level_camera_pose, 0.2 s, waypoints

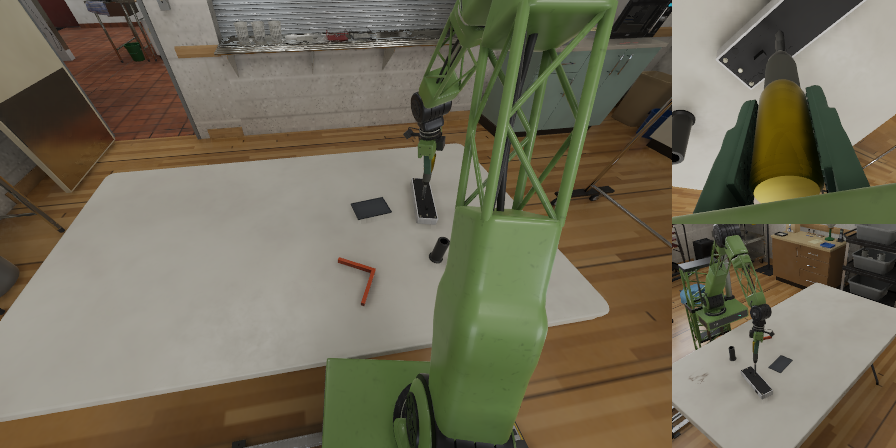R 335 544 756, 26 97 3, 46 -15 88, 34. Base. Head 2 48. Camera 747, 0 74 67, 100 0 0
R584636439526597503546485588034 B500500500 E500500

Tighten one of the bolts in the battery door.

R587635440519598501531493595000
